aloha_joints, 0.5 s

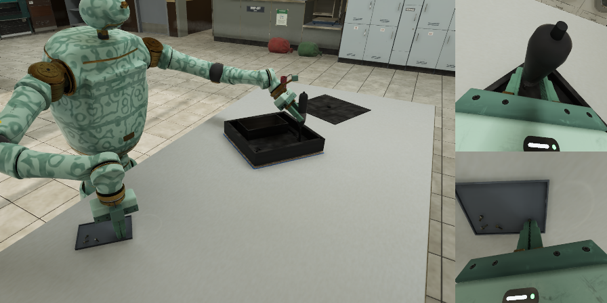R joints 69 63 -66 95 107 -102 93, 510 -392 775, 1 0 -100, 54 84 1, 2. L joints 73 42 -50 72 59 -63 44, 763 369 890, 76 3 -64, 4 -100 0, 35. Torso joints 221. Base. Camera 1088 -805 1407, -43 75 -50, 87 50 0
[1.280, 0.733, -0.874, 1.248, 1.035, -1.098, 0.773, 0.32, 1.213, 1.104, -1.147, 1.661, 1.860, -1.782, 1.631, 0.01, 0.221, 0.000, 0.000, 0.000]

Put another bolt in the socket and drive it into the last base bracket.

[1.298, 0.732, -0.871, 1.246, 1.062, -1.130, 0.770, 0.23, 1.226, 1.137, -1.124, 1.741, 1.872, -1.784, 1.573, 0.00, 0.220, 0.000, 0.000, 0.000]
